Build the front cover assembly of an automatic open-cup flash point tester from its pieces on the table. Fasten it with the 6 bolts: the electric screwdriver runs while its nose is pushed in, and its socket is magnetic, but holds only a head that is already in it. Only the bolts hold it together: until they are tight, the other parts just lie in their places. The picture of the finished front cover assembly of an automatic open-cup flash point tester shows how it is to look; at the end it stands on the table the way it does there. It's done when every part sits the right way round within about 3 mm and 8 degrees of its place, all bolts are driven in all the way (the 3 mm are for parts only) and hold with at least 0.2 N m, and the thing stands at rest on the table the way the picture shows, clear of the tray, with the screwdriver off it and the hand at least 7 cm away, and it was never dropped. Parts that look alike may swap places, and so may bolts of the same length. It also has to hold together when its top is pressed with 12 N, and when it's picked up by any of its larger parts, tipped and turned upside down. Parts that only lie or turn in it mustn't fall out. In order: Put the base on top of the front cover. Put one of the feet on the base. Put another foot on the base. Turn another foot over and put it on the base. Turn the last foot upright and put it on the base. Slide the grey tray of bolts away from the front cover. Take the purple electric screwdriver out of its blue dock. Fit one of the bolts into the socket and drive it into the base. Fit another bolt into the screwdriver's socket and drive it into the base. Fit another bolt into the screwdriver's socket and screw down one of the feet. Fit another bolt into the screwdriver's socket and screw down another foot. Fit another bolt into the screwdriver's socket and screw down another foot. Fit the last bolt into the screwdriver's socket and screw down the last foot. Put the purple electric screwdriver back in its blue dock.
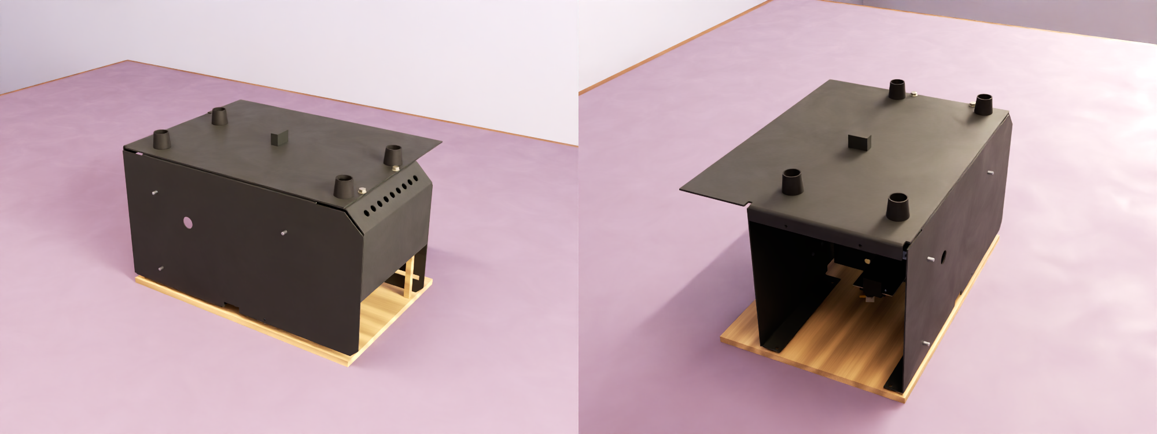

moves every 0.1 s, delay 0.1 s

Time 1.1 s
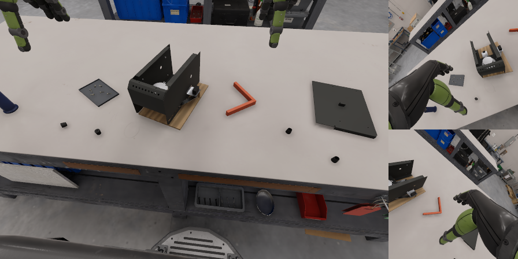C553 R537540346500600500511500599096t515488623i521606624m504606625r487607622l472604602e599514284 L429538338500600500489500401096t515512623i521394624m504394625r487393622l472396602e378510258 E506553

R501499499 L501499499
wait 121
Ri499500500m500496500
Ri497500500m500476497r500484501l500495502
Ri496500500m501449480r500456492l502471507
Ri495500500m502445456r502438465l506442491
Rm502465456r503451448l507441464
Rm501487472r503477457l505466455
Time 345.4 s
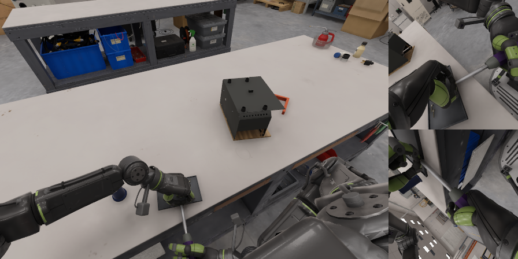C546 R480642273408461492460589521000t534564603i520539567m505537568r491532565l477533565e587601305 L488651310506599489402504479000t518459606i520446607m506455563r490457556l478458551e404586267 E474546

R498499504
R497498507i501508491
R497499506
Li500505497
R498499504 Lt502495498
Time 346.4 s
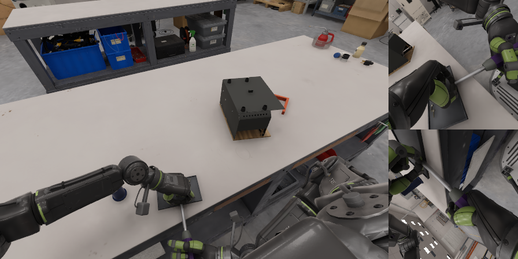C546 R480642275408461494461589521000t534564603i520539567m505537568r491532565l477533565e586601305 L488651311507599490402504478000t518459606i519446607m506455563r490457556l478458551e404586268 E474546

R501498497 Lm500500503
R501498497
R501499497l500505481
R501499497 Li500503498r500501501l500500501
R500499497 Lt501497499m500500501
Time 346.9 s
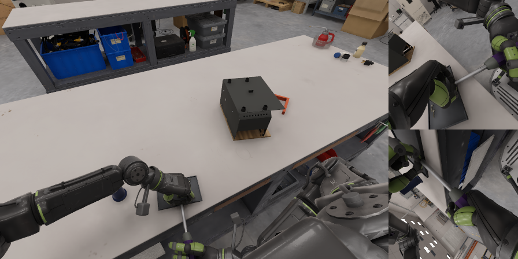C546 R480642273408461493460589521000t534564603i520539567m505537568r491532565l477533565e587601304 L488651310507599489402504478000t519459606i519446607m506455566r490458558l478459553e404586267 E474546

hold
Lt501496498i501504498m500500499r500500499
Li501505497r500499498l500500499
Rl501505481 Lt501495498m500500498l500499498
Lt500495498m500500498r499499498
hold
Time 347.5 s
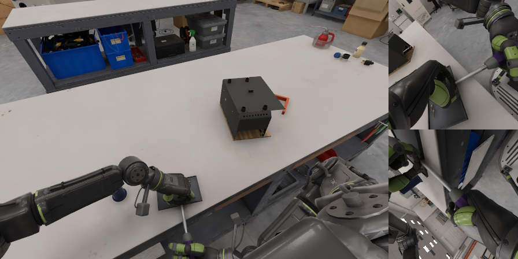C546 R480642273408461492460589521000t534564603i520539567m505537568r491532565l477533565e587601304 L488651310507599489402504478000t519459605i519446607m507456565r490458557l478459552e404586267 E474546

R500499500 Ll500500499
Lt500498499i500502499
Lt500501500i500499500m500500501r501500501l500500501
Lt500503500i500498500l500500501
Lt500504500i499496500
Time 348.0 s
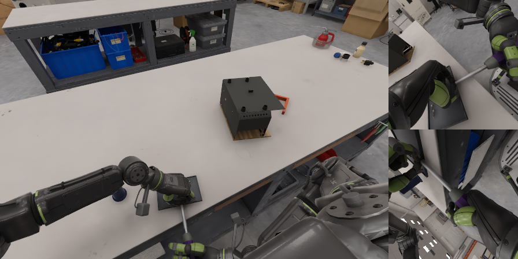C546 R481642273408461492460589521000t534564603i520539567m505537568r491532565l477533565e587601305 L488651310507599489402504478000t519460605i519446606m507456564r490457557l478458552e404586267 E474546

Ri501507490
hold
hold
Lt501503501i500498501
L499500498t501504502i500496501
L499499498i499497502
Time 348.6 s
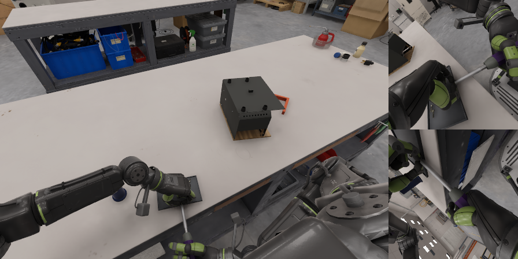C546 R481642273408461492460589521000t535564603i520539567m505537567r491532565l477533565e587601305 L488651310507599489402504478000t519462604i519443606m507455564r490457557l478458552e404586267 E474546

Lt500506503i499494502m500501504r500501502l500500501
L499498498t499507503m500500506l501502505
Ri500508491 L498493500t498507502i499495501m500500506r500503504l501501503
R500498499 L498488502t498506501i500499500m500500506r500503504
R500497497 L499484503t499500500i500502500r500502504l501501503e498489504
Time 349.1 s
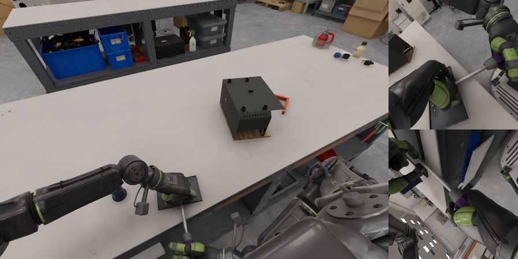C546 R481642273408461492460589521000t535564603i520539567m505537568r491532565l477533565e587601305 L487648310506599489402504479010t518471607i517436608m507456571r491460561l478459555e403585268 E474546

R500497493 L499483504t500497499
R501495489l500505481 L499488502
R502493488 L500494500r500499501l500500502
R501494491 Lr500499501
Ll500500501
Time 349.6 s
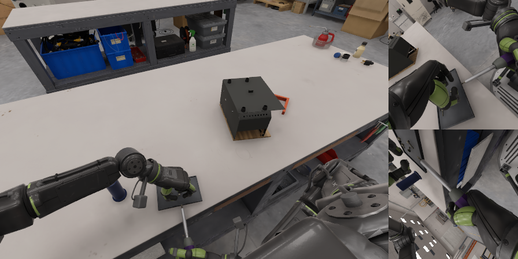C546 R481640269408461492460589521000t535564603i520539567m505537568r491532565l477533565e588602303 L487643312506599489402504478006t518468606i518438608m507456574r491460564l479461559e403582269 E474546

Lr499500502
hold
Rl501505481
Ri501508491
hold
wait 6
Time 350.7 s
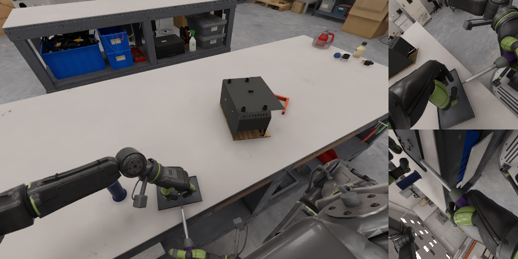C546 R481640269408461492460589521000t535564603i520539567m505537568r491532565l477533565e588602303 L487644312506599489402504479006t518468606i518438608m507456574r490460566l479461560e403582269 E474546

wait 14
Rr499510485
hold
hold
hold
hold
hold
hold
Rl500505481
hold
